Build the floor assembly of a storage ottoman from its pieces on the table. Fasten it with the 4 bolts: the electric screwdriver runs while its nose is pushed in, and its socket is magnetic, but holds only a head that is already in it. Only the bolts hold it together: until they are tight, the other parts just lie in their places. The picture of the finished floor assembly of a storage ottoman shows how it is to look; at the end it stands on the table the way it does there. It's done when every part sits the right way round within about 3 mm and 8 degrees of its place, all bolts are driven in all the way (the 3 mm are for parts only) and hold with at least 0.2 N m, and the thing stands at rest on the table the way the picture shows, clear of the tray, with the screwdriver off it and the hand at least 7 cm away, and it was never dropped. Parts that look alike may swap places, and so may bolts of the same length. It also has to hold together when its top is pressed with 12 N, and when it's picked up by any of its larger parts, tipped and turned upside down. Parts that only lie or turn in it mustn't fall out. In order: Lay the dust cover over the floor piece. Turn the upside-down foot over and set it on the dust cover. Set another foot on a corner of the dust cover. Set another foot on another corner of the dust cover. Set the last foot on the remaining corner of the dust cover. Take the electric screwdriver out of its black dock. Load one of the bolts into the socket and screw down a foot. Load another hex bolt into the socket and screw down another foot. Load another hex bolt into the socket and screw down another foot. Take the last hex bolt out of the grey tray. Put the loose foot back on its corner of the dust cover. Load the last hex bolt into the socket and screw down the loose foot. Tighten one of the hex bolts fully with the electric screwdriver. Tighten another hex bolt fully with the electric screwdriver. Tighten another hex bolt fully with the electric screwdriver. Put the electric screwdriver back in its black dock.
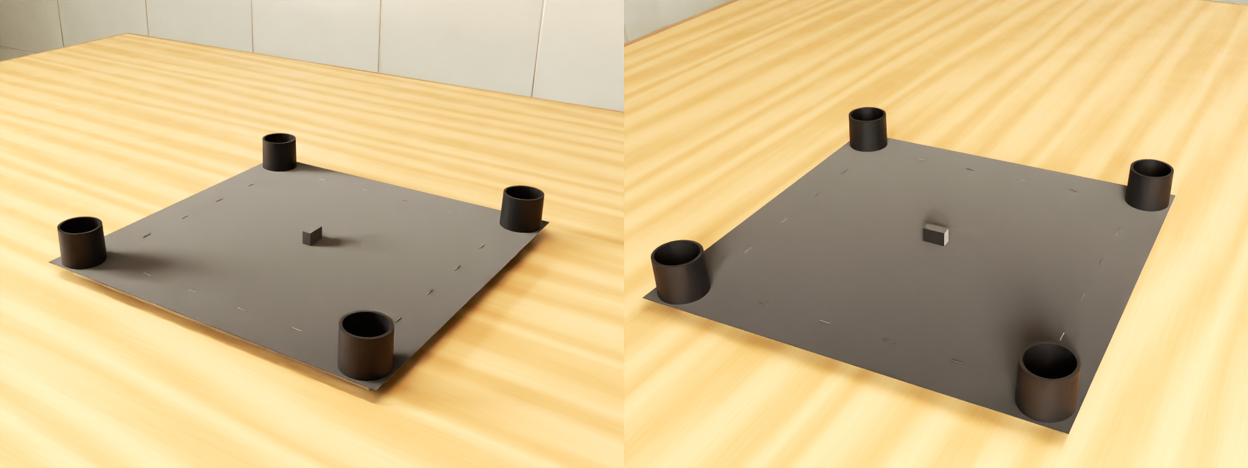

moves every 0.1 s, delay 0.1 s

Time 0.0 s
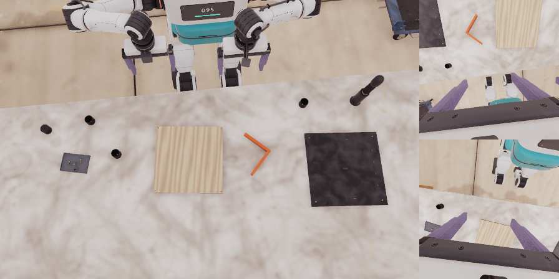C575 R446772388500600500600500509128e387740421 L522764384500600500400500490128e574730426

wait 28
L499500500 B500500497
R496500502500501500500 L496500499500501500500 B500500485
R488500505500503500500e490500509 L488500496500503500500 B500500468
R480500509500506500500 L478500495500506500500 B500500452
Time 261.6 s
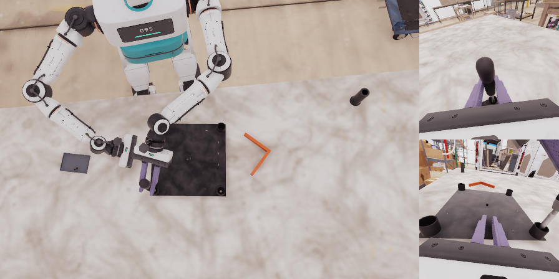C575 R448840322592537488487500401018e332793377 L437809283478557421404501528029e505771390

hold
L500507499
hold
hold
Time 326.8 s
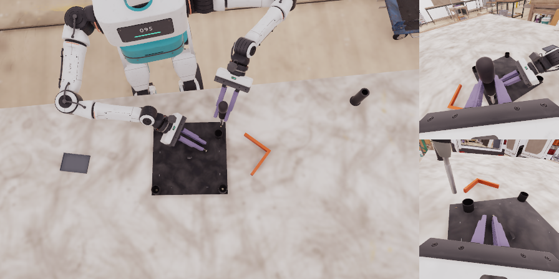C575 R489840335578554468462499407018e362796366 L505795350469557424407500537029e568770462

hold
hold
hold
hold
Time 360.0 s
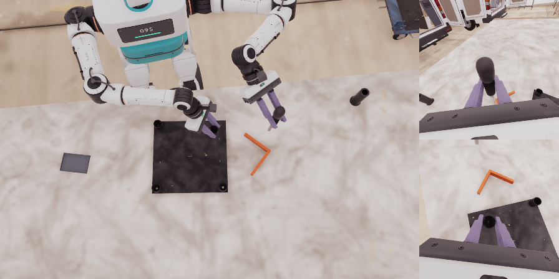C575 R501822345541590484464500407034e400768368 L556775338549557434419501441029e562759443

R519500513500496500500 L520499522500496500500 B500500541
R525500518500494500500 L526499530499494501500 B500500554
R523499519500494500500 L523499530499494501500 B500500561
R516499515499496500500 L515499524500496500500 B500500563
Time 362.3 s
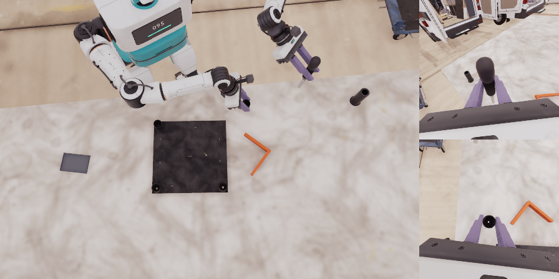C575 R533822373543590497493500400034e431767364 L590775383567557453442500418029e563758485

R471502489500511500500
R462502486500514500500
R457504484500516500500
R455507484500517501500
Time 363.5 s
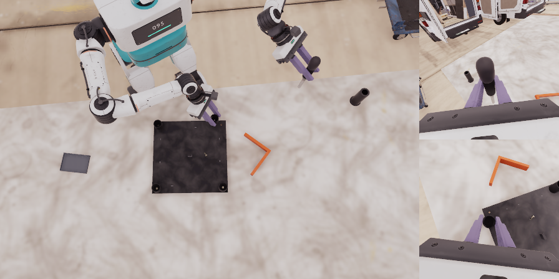C575 R502835362539590479453500412034e405769350 L590775383567557453442500418029e563758485

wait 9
R502499499
R506499497
R511499495
R516500492
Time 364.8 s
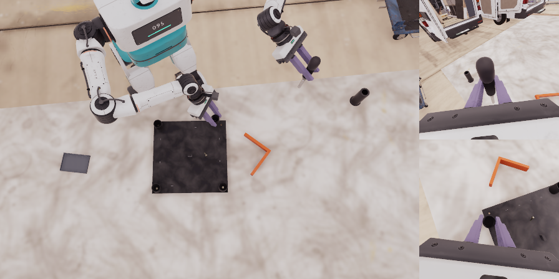C575 R504835361539590479453500412034e407770351 L590775383567557453442500418029e563758485

R517502492
R510506495
R503507498
R500506499
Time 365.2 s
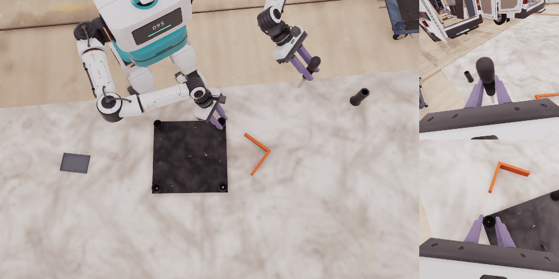C575 R509837358538590479453500412034e411771352 L590775383567557453442500418029e563758485

R500504500
hold
hold
hold
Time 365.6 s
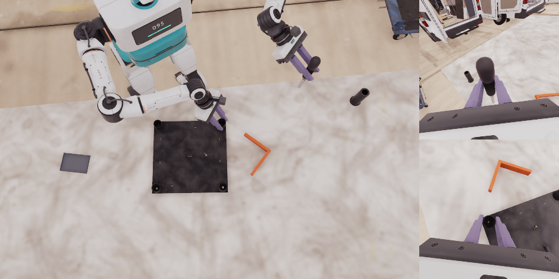C575 R509838358539590479453500412034e411772352 L590775383567557453442500418029e563758485

hold
R500499500500500500520
hold
hold
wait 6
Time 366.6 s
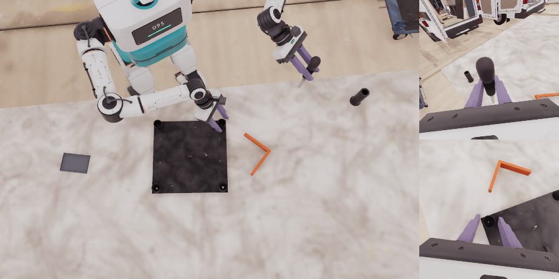C575 R509838358539590479453500412054e411772352 L590775383567557453442500418029e563758485

hold
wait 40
R500495500
R499489500500500500503
R499479499
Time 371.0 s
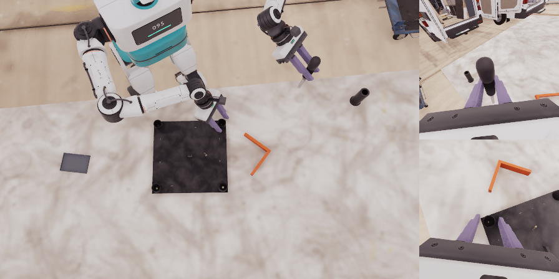C575 R509837358539590479453500412054e411771352 L590775383567557453442500418029e563758485

R497472497501502501488
R492473490504506503500
R487481484507510505478
R485491479508513507500
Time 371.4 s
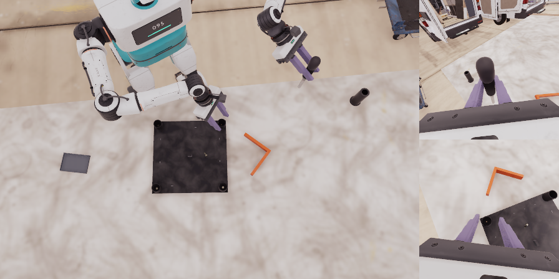C575 R507827356536591480450501414057e410766352 L590775384567557453442500418029e563758485

R484500479509514507477
R484504479509513507500
R484505478508514507494
R484505479507514508500
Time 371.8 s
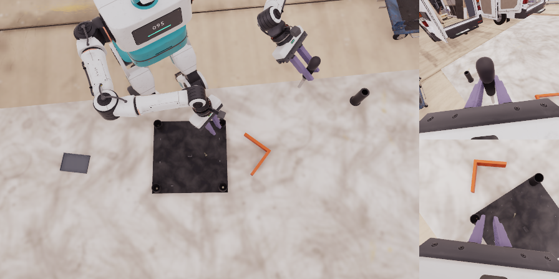C575 R501825347523596487433506426024e410766352 L590775383567557453442500418029e563758485

R483505479506514508497
R483505478506514508500
R484506479506514508497
R486512481505512508500
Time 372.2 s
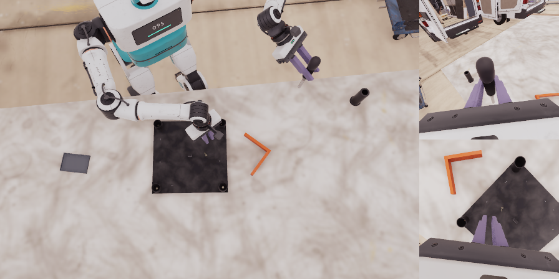C575 R493828338510599494418505443015e413766353 L590775383567557453442500418029e563758485

R488518485504509506500
R493517490502506503500
R497514496
R500507499
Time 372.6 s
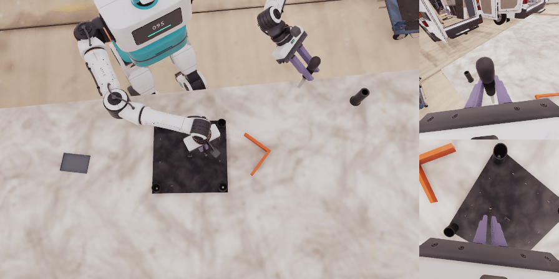C575 R488834331501600500411501455012e417770355 L590775383567557453442500418029e563758485

hold
R500500500
hold
R500500500500500501500
R500500500
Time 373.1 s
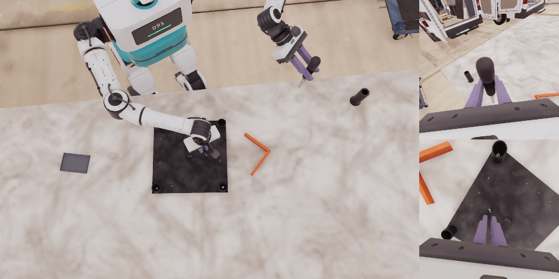C575 R488836331501600500410500456012e417770355 L590775383567557453442500418029e563758485

R500500500500500500500
hold
hold
hold
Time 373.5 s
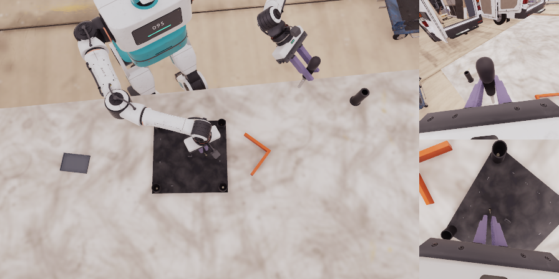C575 R488836331500600500410500456012e417770355 L590775383567557453442500418029e563758485

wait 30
R501503498
R503506495
R503510496
R502511497
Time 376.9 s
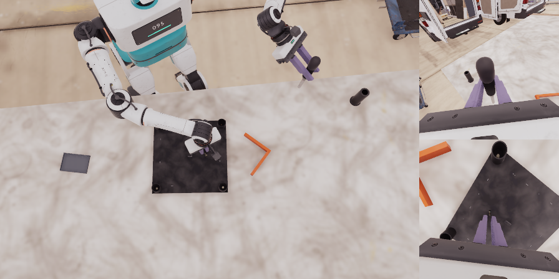C575 R489838329500600500410500456012e418771355 L590775383567557453442500418029e563758485

R501509498
R501506500
R500503500
hold
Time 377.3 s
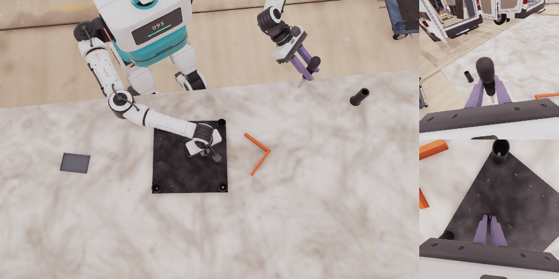C575 R490842329500600500410500456012e420773356 L590775383567557453442500418029e563758485

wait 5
R500500500500500500488
hold
hold
hold
hold
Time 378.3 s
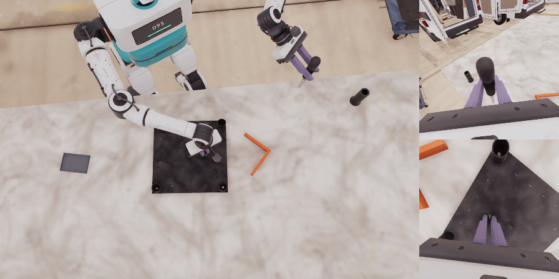C575 R490842329500600500410500456008e420773356 L590775383567557453442500418029e563758485

hold
R500498500
R500493500
R500487500
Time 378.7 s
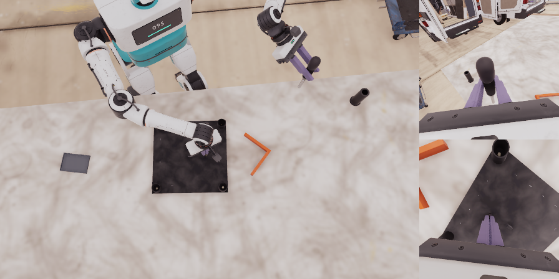C575 R490841329500600500410500456003e420773356 L590775383567557453442500418029e563758485

R499480500
R499476500
R500480500
R500488500
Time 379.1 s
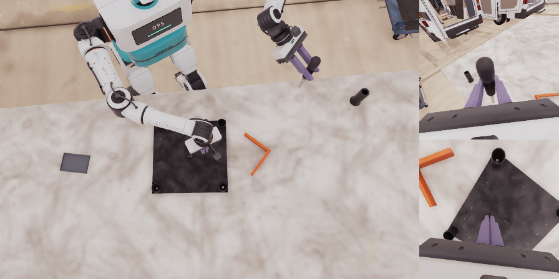C575 R490832329500600500410500456003e419769356 L590775383567557453442500418029e563758485

R500494500
hold
hold
hold
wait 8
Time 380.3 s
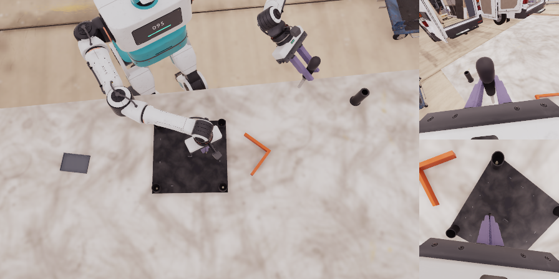C575 R490830329500600500410500456003e420768357 L590775383567557453442500418029e563758485

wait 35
R494500500
R486500499
R477500497
R471499496
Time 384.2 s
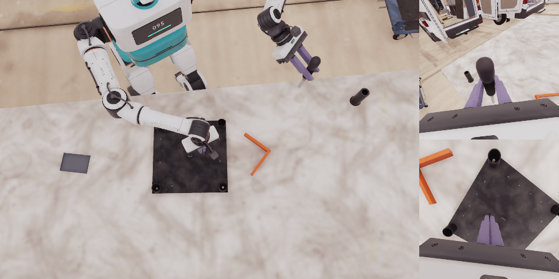C575 R484830328500600499410500456003e413768353 L590775383567557453442500418029e563758485

R462499496
R454500495e452496487
R449501494 Le500500500
R448501495
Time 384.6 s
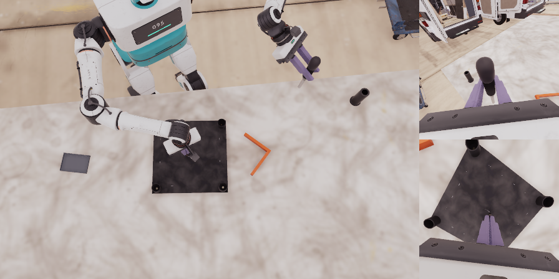C575 R468830326501600499410500456003e399767349 L590775383567557453442500418029e563758485

R447501495
R448498494e452497502
R448500495
R448501496
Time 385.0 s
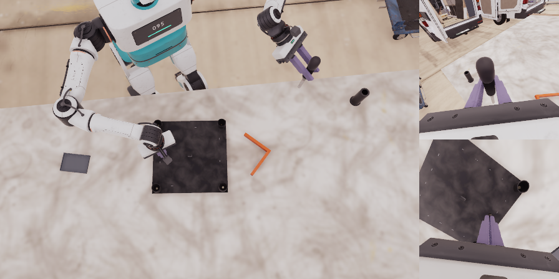C575 R442831324501600499410500456003e371768348 L590775384567557453442500418029e563759485

R449503495
R450507495 L499499500
R457515496
R468523497
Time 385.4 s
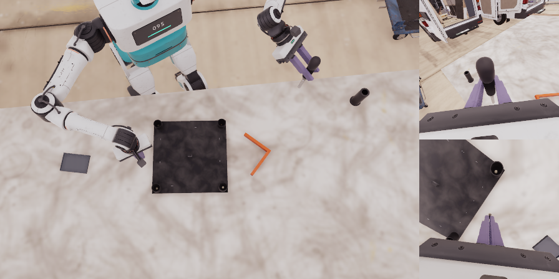C575 R423833322501600500410500456003e356769352 L589775383567557453442500418029e563759485

R482524498
R493518499
R499511500
R500506500
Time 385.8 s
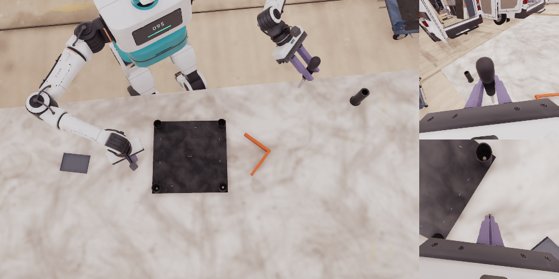C575 R416842321500600500410500455003e349773355 L590775383567557453442500418029e563759485

R500504500
R500504500
R499505500
R499504500500500500514
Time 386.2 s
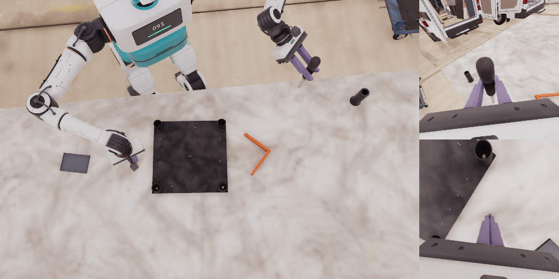C575 R416844321500600500410500456003e349774355 L589775383567557453442500418029e563759485

R499502500500500500507
hold
R500500500
hold
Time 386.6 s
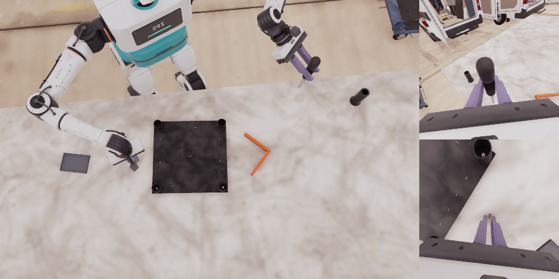C575 R416845321500600500410500456017e349774355 L589775383567557453442500418029e563759485

hold
R500501500
R500502500
R500502500
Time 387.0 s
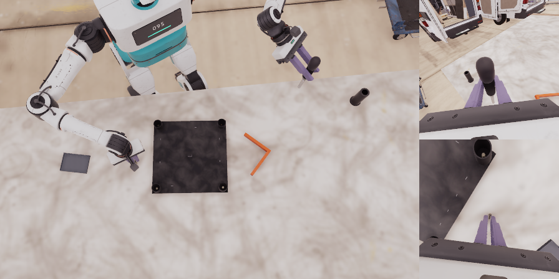C575 R416845321500600500410500456009e349775355 L589775383567557453442500418029e563759485

hold
R500501500500500500491
hold
hold
hold
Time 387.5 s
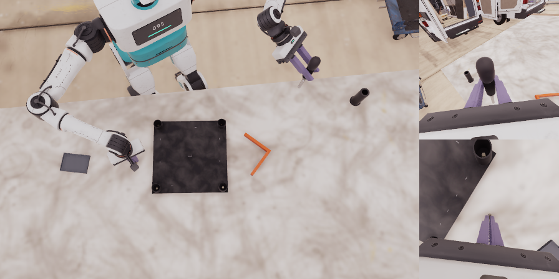C575 R416845321500600500410500456003e349775355 L589775383567557453442500418029e563759485

hold
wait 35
L496499498500501500500
L491499495500502500500
L482500488500504500500
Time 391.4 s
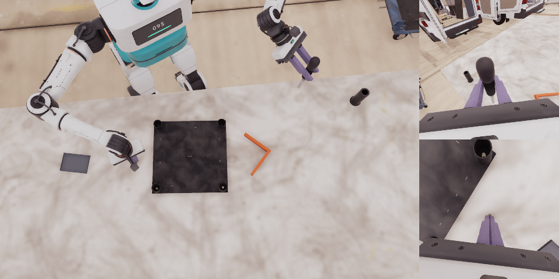C575 R416845321500600500410500456003e349775355 L588775383567557452441500419029e563759485

L473500482500506500500
L464500476500508500500
L458501472500509500500e497491479
L455501471500510500500
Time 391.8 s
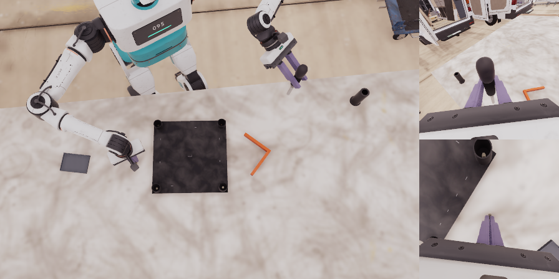C575 R416845321500600500410500456003e349775355 L576775374561557446434500425029e562757479

L455500471500510500500
L455501471499511500500
L454501470499511500500
L454501471500510500500
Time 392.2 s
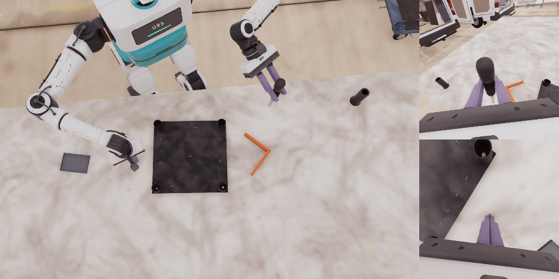C575 R416845321500600500410500456003e349774355 L553776360551557436422500438029e559754465

L454501471500510500500
L454501471500510500500
L454501471500511500500
L454501471499511500500e484495474
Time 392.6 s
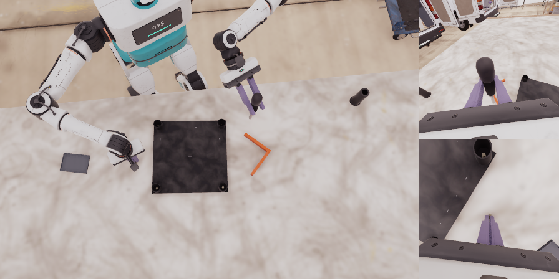C575 R416845321500600500410500456003e349774355 L535777348542557430414501449029e554752455

L454502472499510500500
L454501472500510500500
L454500471500511500500
L454500471499511500500
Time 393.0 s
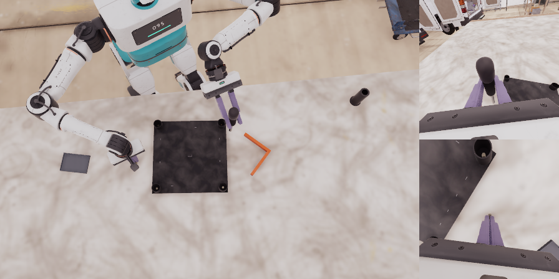C575 R416845321500600500410500456003e349774355 L515778336531557424407501463029e546751443

L454500472499510500500
L458500474499509500500
L463501477499508500500
L473500484499506500500
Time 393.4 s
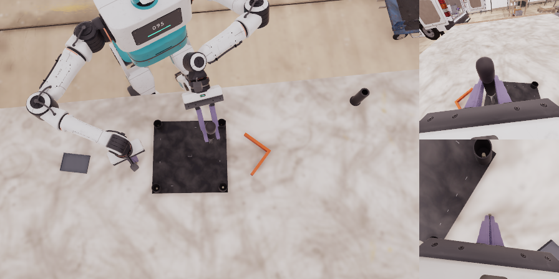C575 R416845321500600500410500456003e349774355 L494779323519557420403500478029e534751429

L483500490500504500500
L492499495500503500500
hold
hold
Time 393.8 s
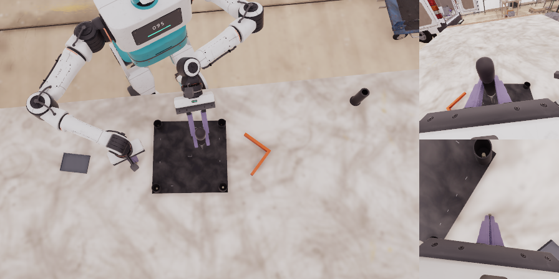C575 R416845321500600500410500456003e349774355 L489779320515557419402500482029e532751427

hold
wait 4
R500500500
R499496500
R500488500500500499500
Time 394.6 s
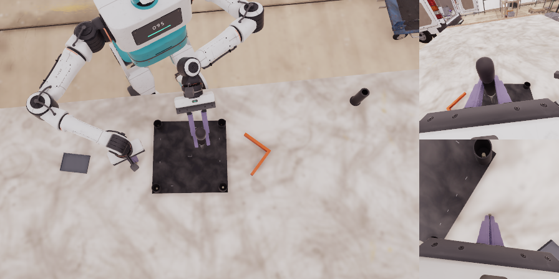C575 R416845321500600500410500456003e349774355 L489779320515557419402500482029e532751427

R504476500499498497500 L500499500
R509469501499494494500
R519472501498488487500
R528478500498483480500
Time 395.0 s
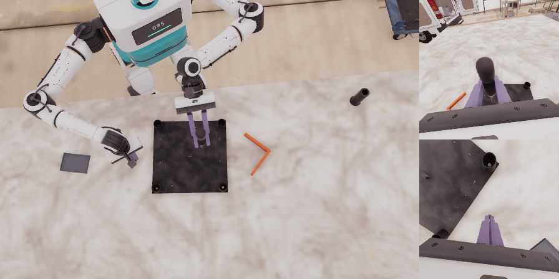C575 R419835321507600499414506450003e348772356 L489779320515557419402500482029e532751427

R532486500498481477500
R533492501497481477500
R532495501496481476500
R532495501494482476500e489508507
